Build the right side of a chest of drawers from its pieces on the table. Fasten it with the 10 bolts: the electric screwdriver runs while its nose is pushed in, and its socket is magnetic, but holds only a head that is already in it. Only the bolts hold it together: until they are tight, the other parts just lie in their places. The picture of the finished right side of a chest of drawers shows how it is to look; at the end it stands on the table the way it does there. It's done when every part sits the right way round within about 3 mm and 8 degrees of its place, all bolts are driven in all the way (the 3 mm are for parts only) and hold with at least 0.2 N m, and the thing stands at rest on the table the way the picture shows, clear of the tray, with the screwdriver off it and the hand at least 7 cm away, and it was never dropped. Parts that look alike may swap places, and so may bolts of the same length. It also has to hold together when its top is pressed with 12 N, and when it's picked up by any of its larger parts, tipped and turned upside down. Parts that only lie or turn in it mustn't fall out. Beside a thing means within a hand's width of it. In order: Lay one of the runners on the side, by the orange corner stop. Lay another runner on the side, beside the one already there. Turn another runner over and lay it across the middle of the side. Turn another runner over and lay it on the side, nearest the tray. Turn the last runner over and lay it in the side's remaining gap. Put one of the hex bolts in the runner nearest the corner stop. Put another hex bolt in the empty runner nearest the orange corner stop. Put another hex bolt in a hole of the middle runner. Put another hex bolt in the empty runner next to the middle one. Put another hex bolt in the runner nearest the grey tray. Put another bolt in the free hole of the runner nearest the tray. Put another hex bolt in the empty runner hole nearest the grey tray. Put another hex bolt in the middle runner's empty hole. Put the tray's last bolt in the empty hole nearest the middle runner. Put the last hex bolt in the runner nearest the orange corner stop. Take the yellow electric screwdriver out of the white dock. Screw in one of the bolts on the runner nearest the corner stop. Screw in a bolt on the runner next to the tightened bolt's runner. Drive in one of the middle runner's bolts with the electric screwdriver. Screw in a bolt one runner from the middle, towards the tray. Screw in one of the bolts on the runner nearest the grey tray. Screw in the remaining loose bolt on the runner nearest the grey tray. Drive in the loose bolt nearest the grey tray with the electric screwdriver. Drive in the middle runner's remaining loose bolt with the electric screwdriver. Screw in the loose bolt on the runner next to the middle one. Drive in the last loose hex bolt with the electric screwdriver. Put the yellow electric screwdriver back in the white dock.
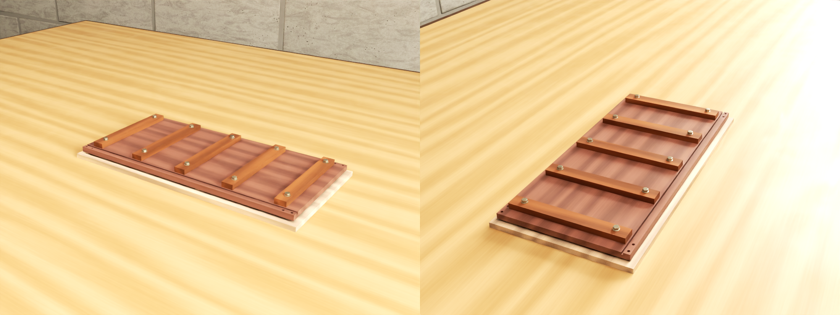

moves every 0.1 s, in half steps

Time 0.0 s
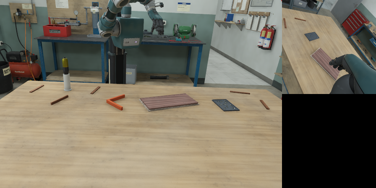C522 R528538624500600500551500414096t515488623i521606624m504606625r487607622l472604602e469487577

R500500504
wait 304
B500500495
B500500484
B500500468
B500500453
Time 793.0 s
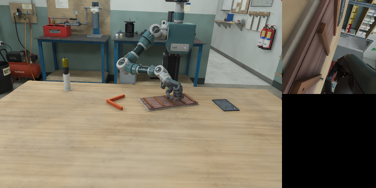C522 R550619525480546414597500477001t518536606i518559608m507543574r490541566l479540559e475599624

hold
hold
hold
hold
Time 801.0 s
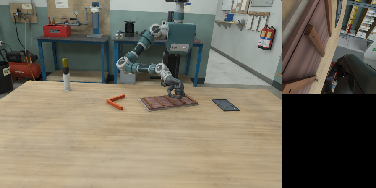C522 R553615525481550415598500478001t518536606i518559608m507543574r490541566l479540559e475597621

R591458514539492489500
R606468519545490489500
R610480523549490491500
R608494523549490491500
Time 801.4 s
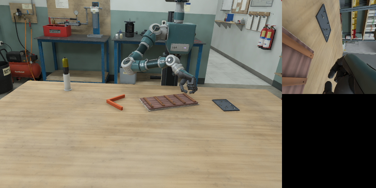C522 R572610529489573433599499483001t518536606i518559608m507543574r490541566l479540559e487594605

R608500521549490489500i500499500
R608506523549492489500
R610510523549492491500
R608514521548490493500
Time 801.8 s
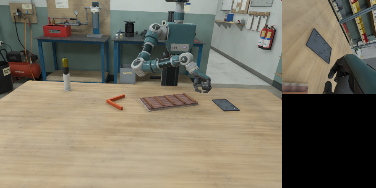C522 R592611534497591458599497488000t518536606i518558608m507543574r490541566l479540559e505591593

R608520519548492493500
R606526519547492491500
R604534519548492493500
R596538520544494493500
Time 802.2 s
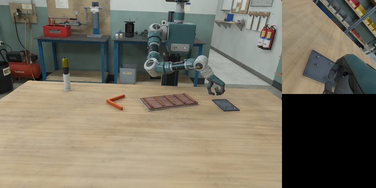C522 R616617539504600495600495494000t518536606i518558608m507543574r490541566l479540559e526589588

R579542519536494496500e586480490
R553542512524496496500e553478490
R528534506512498499500
Re510492495
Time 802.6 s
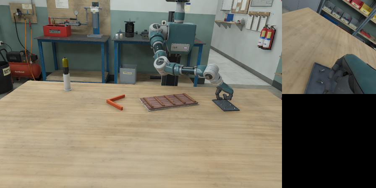C522 R628625543506599514600495496000t518536606i518558608m507543574r490541566l479540559e538586586

hold
R498498500500502498500
hold
hold
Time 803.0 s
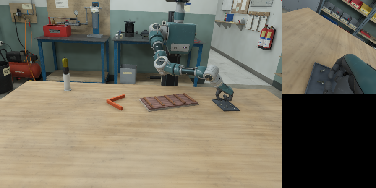C522 R628626543507599515600494495000t518536606i518558608m507543574r490541566l479540559e538585586

hold
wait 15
R498500506
R497502510e490494497
R495502512
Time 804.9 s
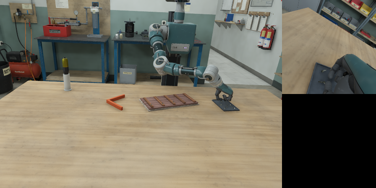C522 R628626544507599515600494496000t518536606i518558608m507543574r490541566l479540559e537586586

R495500510500502502500e485492493
R495502512
R495502510
R497504510
